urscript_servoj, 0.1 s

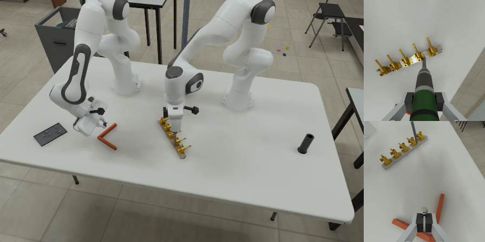R joints 38 17 -45 140 70 67 38, 493 -304 125, -2 74 -67, 99 -10 -14, 3. L joints 4 6 32 133 -5 42 -35, 474 54 204, -1 1 -100, 97 26 -1, 31. Camera 1295 226 1075, -69 -12 -72, -19 98 2
servoj([0.6559, 0.3040, -0.7904, 2.4496, 1.2192, 1.1631, 0.6713]) # right
rq_move(247) # right
servoj([0.0752, 0.1029, 0.5615, 2.3200, -0.0828, 0.7415, -0.6076]) # left
rq_move(155) # left

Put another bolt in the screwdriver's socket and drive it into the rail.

servoj([0.6658, 0.3175, -0.7386, 2.4445, 1.3559, 1.2636, 0.5863]) # right
rq_move(255) # right
servoj([0.0761, 0.1053, 0.5604, 2.3306, -0.0890, 0.7249, -0.6009]) # left
rq_move(254) # left
